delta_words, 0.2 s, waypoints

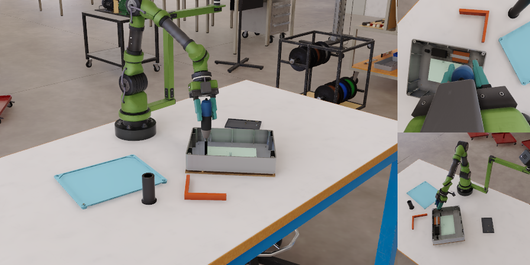R 30 617 1599, 13 88 -45, -97 1 -26, 42. Camera 803, 0 39 92, 100 0 0

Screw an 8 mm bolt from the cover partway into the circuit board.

R right 1 away 1 close 10
